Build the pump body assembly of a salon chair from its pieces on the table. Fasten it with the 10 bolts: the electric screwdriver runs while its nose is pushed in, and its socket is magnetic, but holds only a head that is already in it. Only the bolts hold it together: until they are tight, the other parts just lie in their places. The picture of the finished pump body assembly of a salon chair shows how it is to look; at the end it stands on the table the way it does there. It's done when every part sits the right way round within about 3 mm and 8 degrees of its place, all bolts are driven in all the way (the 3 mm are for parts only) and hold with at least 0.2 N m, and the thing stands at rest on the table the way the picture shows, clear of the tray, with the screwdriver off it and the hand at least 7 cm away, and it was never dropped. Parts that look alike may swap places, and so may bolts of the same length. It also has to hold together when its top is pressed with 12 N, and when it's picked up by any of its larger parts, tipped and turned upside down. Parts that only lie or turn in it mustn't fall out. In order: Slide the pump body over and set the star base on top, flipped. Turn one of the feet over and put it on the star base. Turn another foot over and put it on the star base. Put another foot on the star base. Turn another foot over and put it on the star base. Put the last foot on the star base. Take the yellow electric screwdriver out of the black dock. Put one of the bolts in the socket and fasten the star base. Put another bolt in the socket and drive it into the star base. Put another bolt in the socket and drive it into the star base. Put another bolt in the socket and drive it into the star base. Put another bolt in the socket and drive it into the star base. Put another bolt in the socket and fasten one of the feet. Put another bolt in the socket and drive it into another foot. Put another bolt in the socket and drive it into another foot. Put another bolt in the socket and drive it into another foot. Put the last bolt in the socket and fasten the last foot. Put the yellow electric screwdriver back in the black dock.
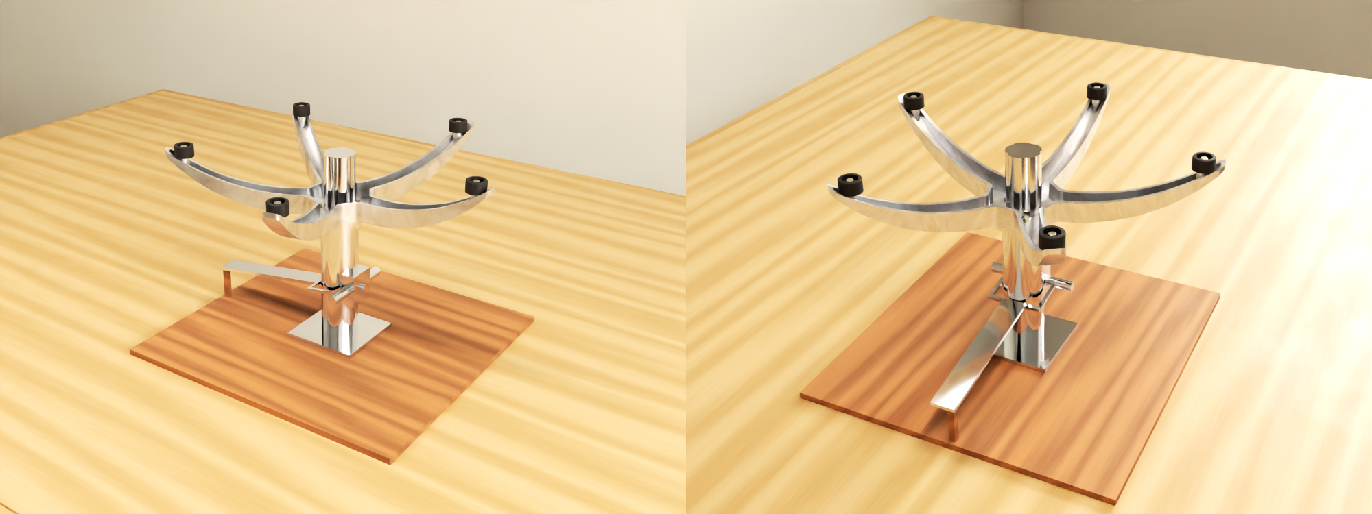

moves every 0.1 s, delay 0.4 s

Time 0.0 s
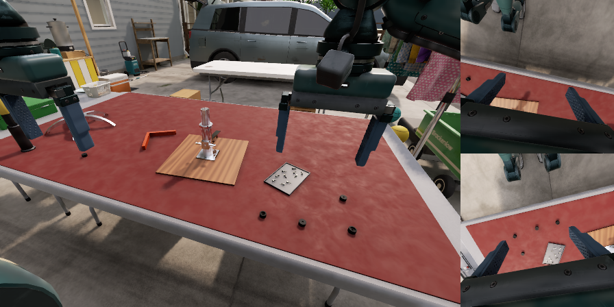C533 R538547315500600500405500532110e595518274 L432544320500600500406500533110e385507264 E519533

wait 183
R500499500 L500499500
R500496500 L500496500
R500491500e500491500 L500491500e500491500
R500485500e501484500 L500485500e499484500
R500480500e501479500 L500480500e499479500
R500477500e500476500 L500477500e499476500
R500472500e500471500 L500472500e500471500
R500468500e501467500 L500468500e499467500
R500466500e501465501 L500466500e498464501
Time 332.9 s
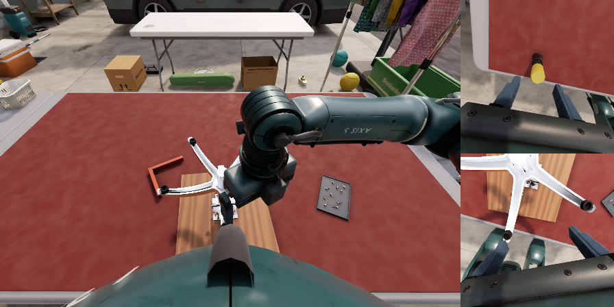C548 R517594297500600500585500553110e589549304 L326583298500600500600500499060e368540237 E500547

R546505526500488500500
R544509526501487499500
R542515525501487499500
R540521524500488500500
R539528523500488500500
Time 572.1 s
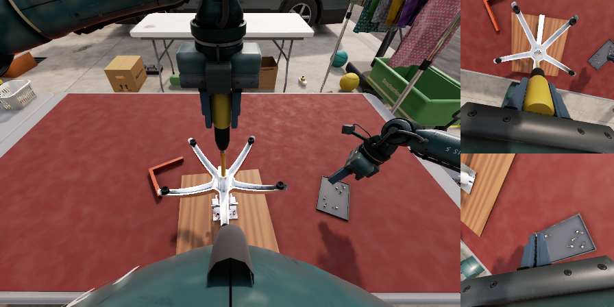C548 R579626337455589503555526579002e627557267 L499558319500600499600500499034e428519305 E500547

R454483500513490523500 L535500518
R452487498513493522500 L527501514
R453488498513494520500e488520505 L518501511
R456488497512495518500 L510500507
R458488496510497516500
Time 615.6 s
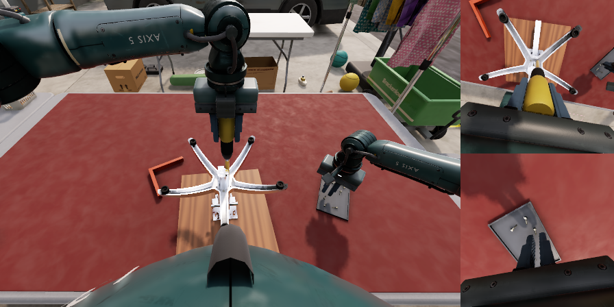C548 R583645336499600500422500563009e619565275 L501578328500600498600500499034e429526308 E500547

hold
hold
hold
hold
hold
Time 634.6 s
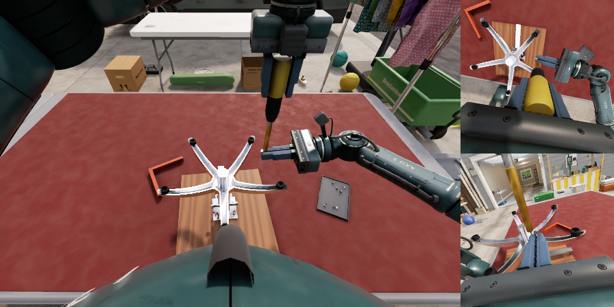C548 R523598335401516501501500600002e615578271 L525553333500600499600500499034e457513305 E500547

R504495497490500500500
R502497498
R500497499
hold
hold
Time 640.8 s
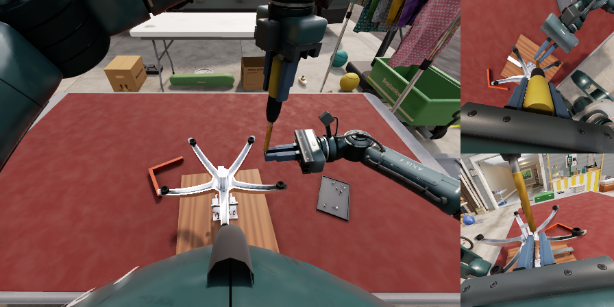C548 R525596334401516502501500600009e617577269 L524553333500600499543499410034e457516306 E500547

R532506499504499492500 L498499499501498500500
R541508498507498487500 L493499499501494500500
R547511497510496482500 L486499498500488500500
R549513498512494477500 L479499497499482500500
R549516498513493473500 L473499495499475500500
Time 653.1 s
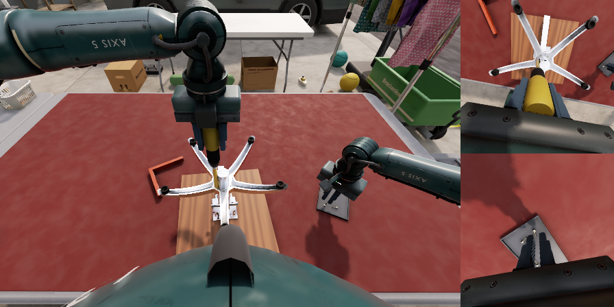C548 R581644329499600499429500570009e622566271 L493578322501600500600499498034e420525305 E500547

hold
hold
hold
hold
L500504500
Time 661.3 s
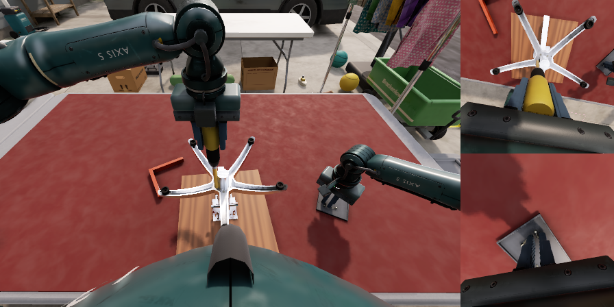C548 R582651329500600499430500571009e621568271 L493577321501600499600499498034e420534306 E500547

R500501500500500500490
hold
hold
hold
R501501499
hold
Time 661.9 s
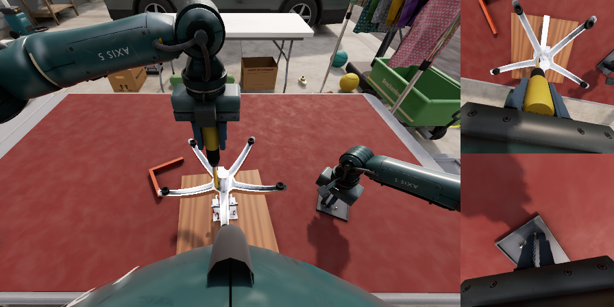C548 R582652329500600500430500571004e620569271 L493577321501600499600499498034e421534306 E500547

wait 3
R500498500
R500496500
R500492501
R500491500
R500493500
hold
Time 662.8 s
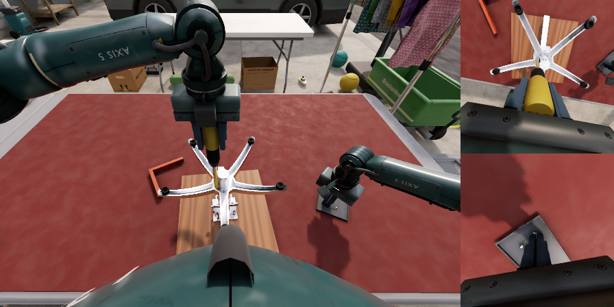C548 R582652329500600499430500571002e621569271 L493577321501600499600499498034e421534306 E500547

hold
hold
hold
hold
hold
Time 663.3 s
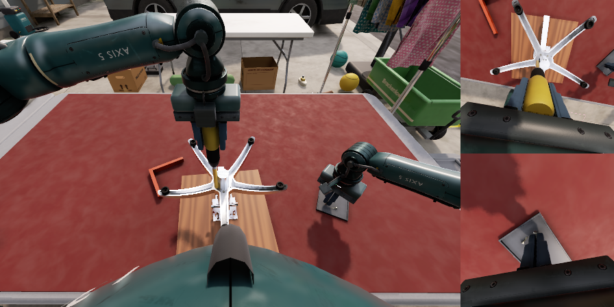C548 R582649329500600499430500571002e621568270 L493577321501600499600499498034e420534306 E500547

hold
R499497501500501501500 L500496500
R497492501500502504500 L499493500
R494483502499505509500 L499486499
R492476502498508514500 L498479499
R488467503497511520500 L499470500e501478497
R484460505496514526500 L501464500e503470495
R481455507494516530500 L507464502e509466495
R479452507492516533500 L514467505e516468496
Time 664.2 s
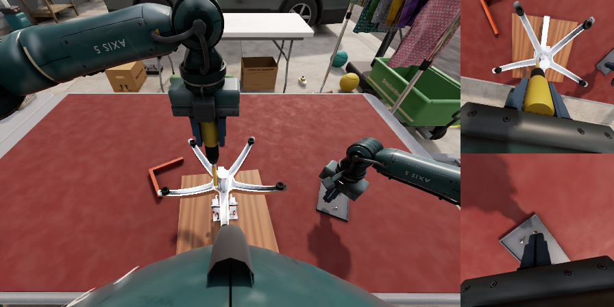C548 R581644329491600499434495575002e622566270 L493573321501600499600499498034e420533306 E500547

R473454508491515533500 L523476509
R467459509490514532500 L531484511
R461465508488512530500 L539492515
R458472507488510529500 L544497518
R455480506488508527500 L542500517
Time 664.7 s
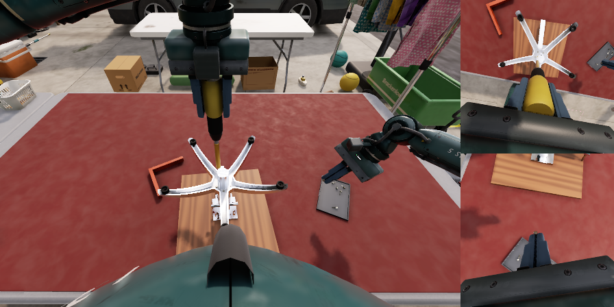C548 R571620333443582499464477590002e627562264 L496555323501600499600499498034e424517304 E500547

R453484506488507525500 L538500514501499500500
R454487504489505522500 L529500510
R457489503491504519500 L520500507501500500500
R463491500493503514500 L511500504
R469491498495502510500e491509505 L504500502500500500500
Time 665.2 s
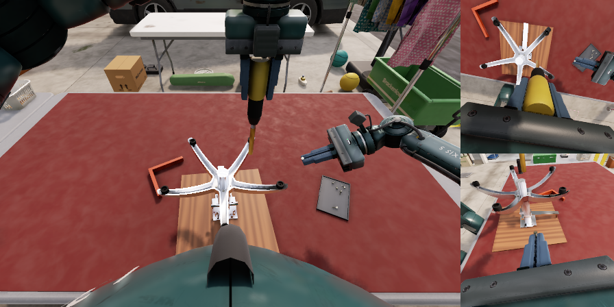C548 R550605337410543499493486599002e623568266 L517553330500600499600500498034e446514306 E500547

R475491496497501506500
R482493495
R487496495
R491498496
hold
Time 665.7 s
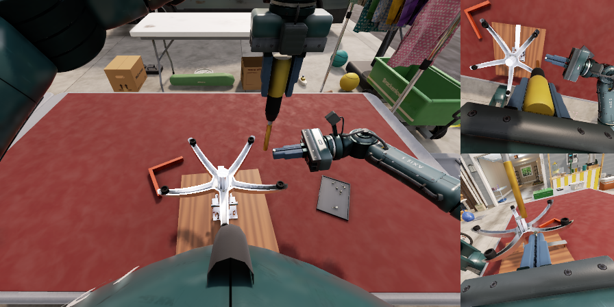C548 R530599337401517501501499600002e616578270 L525553333500600499600500499034e457514305 E500547

R498500499
R500500499
hold
hold
hold
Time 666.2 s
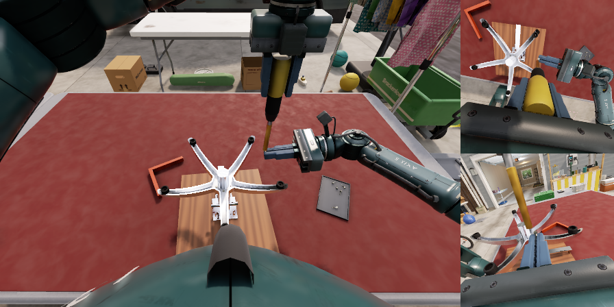C548 R525598336401516501501500600002e615578270 L525553333500600499600500499034e457514305 E500547

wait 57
R499499499498500500500
R499498498493500500500
R498497497488500500500
R498495496486500500500
R498495496487500500500
R499496497
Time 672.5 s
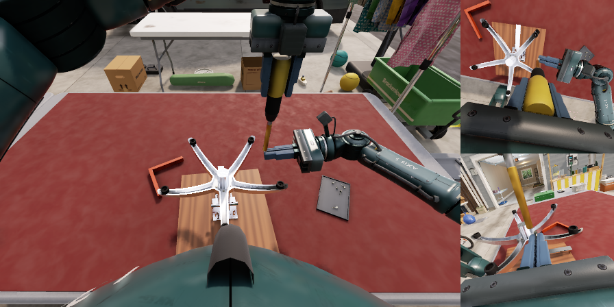C548 R525598335401516501501501600002e615578270 L525553333500600499600500499034e457514305 E500547

R500497498
R500497499
R500498500
hold
hold
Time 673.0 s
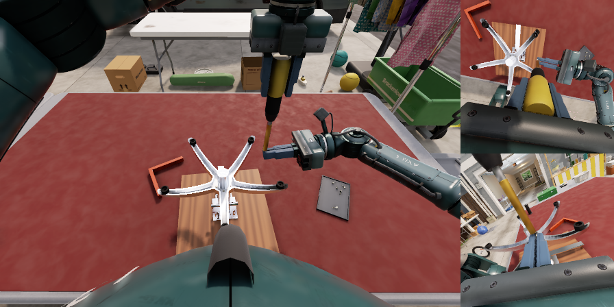C548 R524596334401516497501520598002e616577271 L525553333500600499600500499034e457514305 E500547

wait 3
R500499499
R500499498
R500499497
R500500497
R499499498502500501500
R499499500506500501500
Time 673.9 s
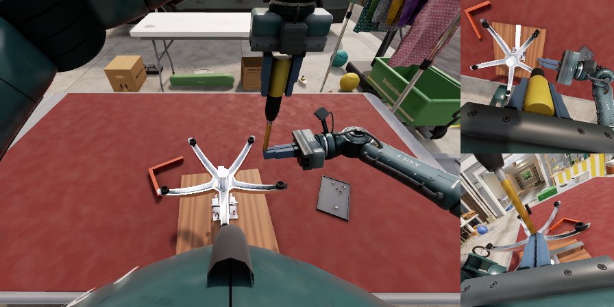C548 R524595333401516498501520598002e616576271 L524553333500600499600500499034e457514305 E500547

R499499501511499500500 L501499501501502500500
R499499501513499500500 L501499501501504500500
R500500501512500500500 L500500501501509499500
R500500500508500500500 L499500501501516499500
R500499500 L499500501501523499500
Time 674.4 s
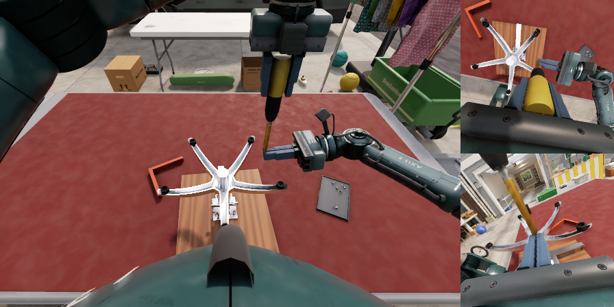C548 R524595333401515499501517599002e617577270 L524553333500600498600500499034e458514305 E500547

L500500501501526499500
R500500500500500501500 L500500501501528499500
L499500501501529499500
L500500501501529499500
L500500501501528499500
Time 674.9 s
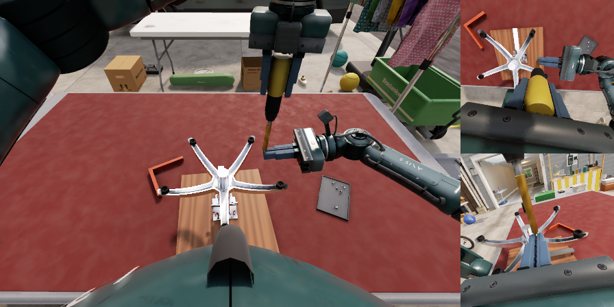C548 R524595333401516501501500600002e617578269 L524553333499600498597500476034e458515305 E500547

L500500501501528500500
L500500501501529499500
L499499501501528499500
L499499501501526499500
L500499500501518500500e497493498
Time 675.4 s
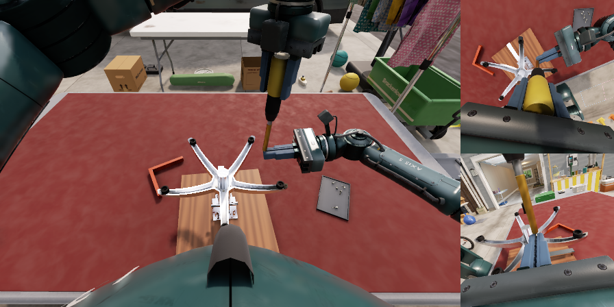C548 R524595333401516501501500600002e616578269 L524553334499600498573499431034e458516305 E500547

L500499500501503500500
L500498500501493500500
R500500500 L500499500501492500500
L500499500501495500500
R500500500
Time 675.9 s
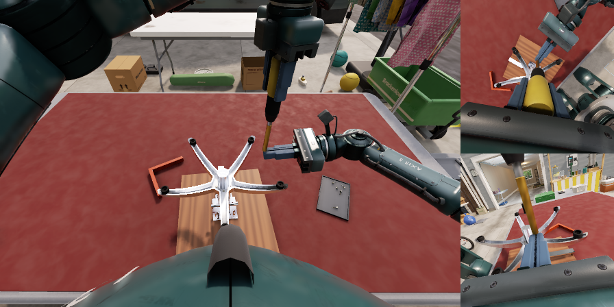C548 R524595333401515501501500600001e616578269 L524554334499600499534499406034e457516306 E500547

hold
hold
hold
hold
hold
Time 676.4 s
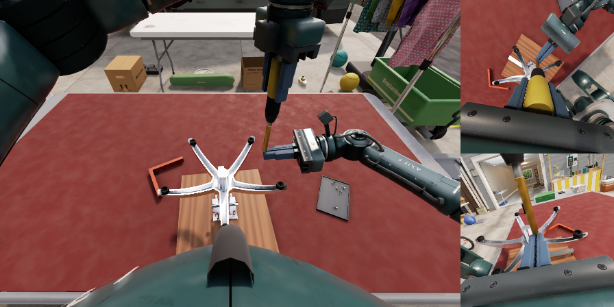C548 R524596334401515501501500600002e616578269 L524554334499600499543500409034e457515305 E500547

hold
R500501500
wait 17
R500501500500500499514
R500501500500500499508
hold
hold
hold
R500501500
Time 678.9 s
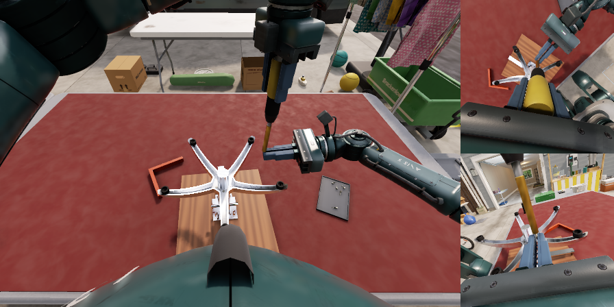C548 R524596334401516501501500600008e616578269 L524554334499600500543500410034e457515305 E500547

R500502500
R500503500
R501503500
R505502499
R510501500
R518502501497501498500
R526504502493502496500 L500499500500499500500
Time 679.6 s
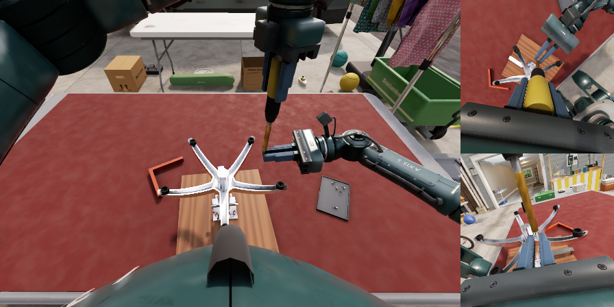C548 R524597334401516501501500600009e616578269 L524554334499600500543500410034e457515305 E500547

R534505503488503492500 L499499499500496500500
R539507503483505489500 L497499497500492500500
R545510504478508484500 L493499496500485500500e490495499
R548511504473511481500 L490498495500479500500
R549511504471514480500 L488499493500473500500
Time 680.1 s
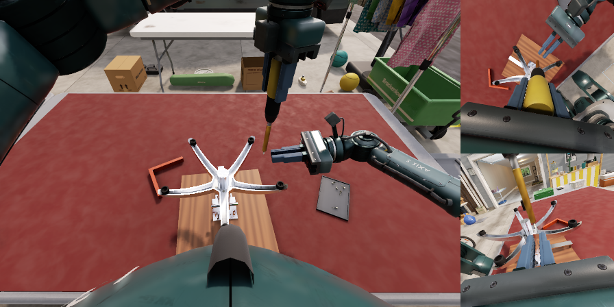C548 R531598334402519501502505600009e619576267 L524554334499600500543500410034e457515305 E500547

R548512504471516479500 L486500491500469500500
R547514503472519478500 L485500491500467500500
R544517502473522477500 L485498491500466500500
R539522501475524478500 L485498491500467501500
R534527502476526478500 L485499490500469501500
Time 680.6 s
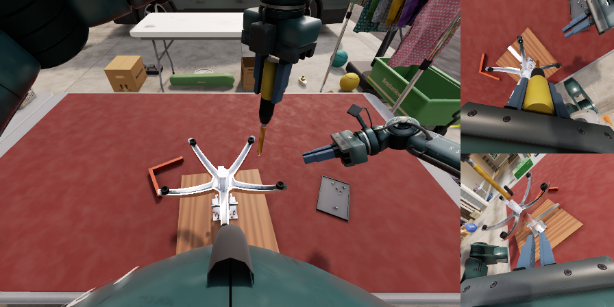C548 R555603336412547503525541588009e626564264 L520553331499600499568500427034e452513305 E500547

R530532502479528478500 L483500490500474500500
R527535501481530477500 L481501490500480500500
R525536501484531477500 L483505490500488500500
R523536501487532478500e495499511 L486511492500494500500
R522535501490532479500 L491518496
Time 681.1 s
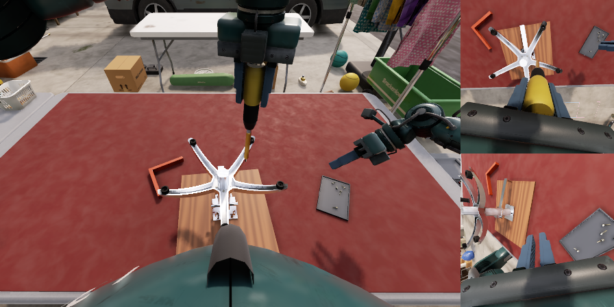C548 R577614337438579503572555542009e629556264 L512554327499600499598501478034e442511305 E500547

R521533500492531479500 L496522499
R517530499495527482500 L500524500
R513525499497521486500 L500524501
R508518499498515491500 L500521500
R503512499499509494500 L500516500
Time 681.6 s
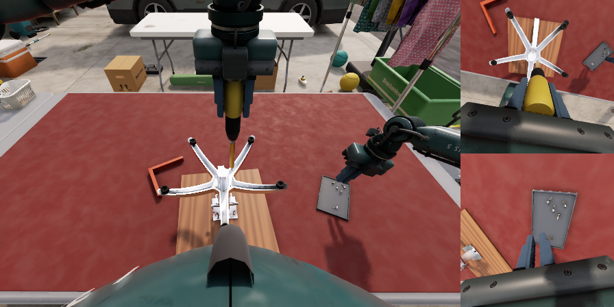C548 R590632338476597502595524481009e626555269 L504558322499600499600501499034e432512304 E500547

R502506500500504497500 L500511499e500501501
L500506499
R500500500 L500501500
hold
hold
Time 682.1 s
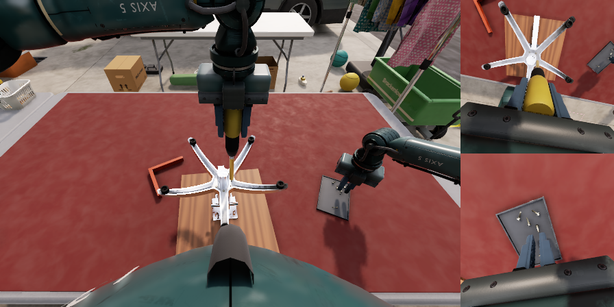C548 R596644337499600500586501448009e623559273 L504570322499600499600501499034e431517306 E500547

hold
hold
hold
hold
hold
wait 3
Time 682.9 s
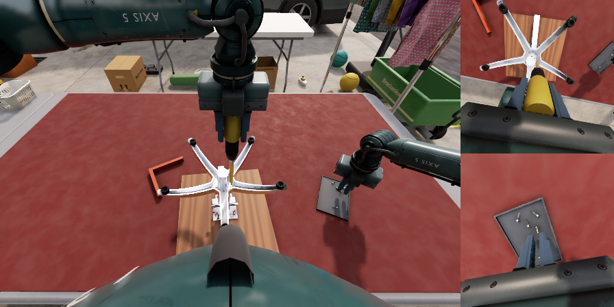C548 R596645337500600500585500448009e622559274 L504572322499600499600501499034e431517306 E500547

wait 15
L499501500
L499502499
L499502499
L499501499
L499501500
hold
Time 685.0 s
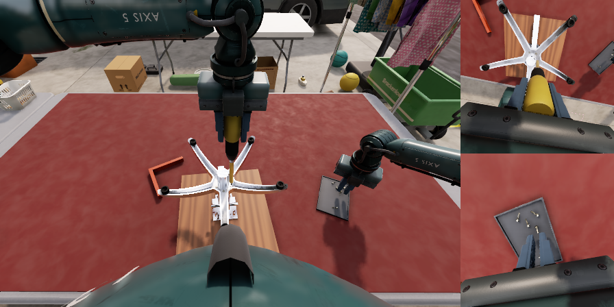C548 R596645337500600500585500448009e622559274 L504572322499600499600501499034e431518306 E500547

hold
hold
hold
hold
hold
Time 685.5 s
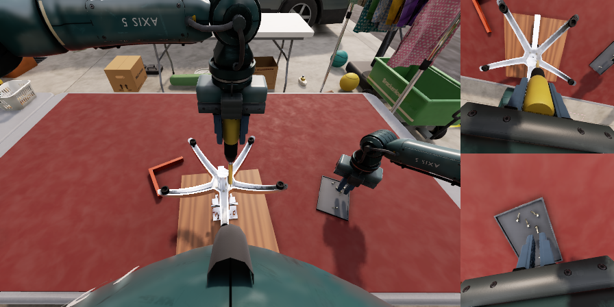C548 R596645337500600500585500448009e622559274 L503574322499600499600501499034e431518306 E500547

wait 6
L501500499
L501501499
L500502500
L500503500
L500503500
L500503500
L500503500
L500503500
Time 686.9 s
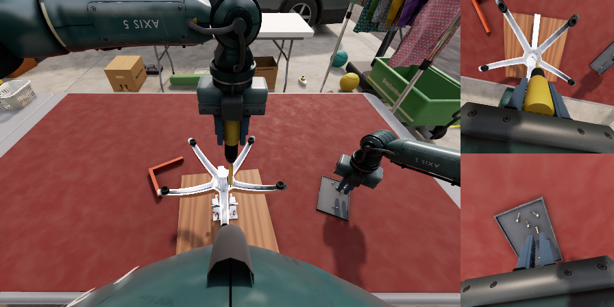C548 R596645337500600500585500448009e622559274 L503574322499600499600501499034e431518306 E500547

L500502499
L501502499
L500499500
hold
hold
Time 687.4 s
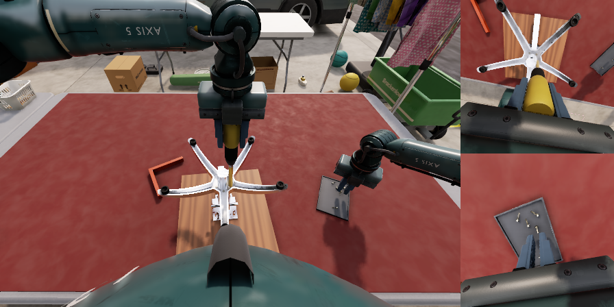C548 R596645337500600500585500448009e622559274 L503576322499600499600501499034e431519306 E500547

hold
hold
hold
hold
hold
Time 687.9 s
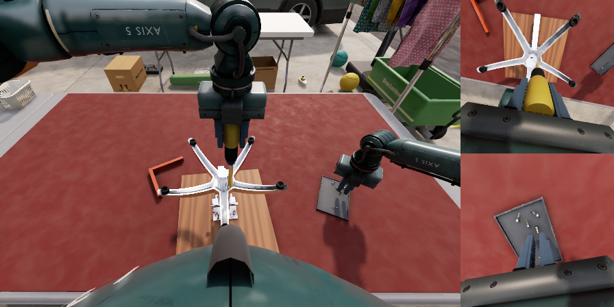C548 R596645337500600500585500448009e622559274 L503576322499600499600501499034e431519306 E500547

hold
L501500499
L501502499
L500503499
L500504500
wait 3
L500504500
hold
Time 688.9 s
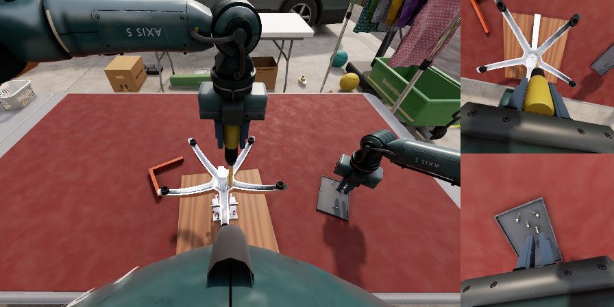C548 R596645338500600500585500448009e622559274 L503577322499600500600501499034e431519306 E500547

hold
hold
hold
hold
hold
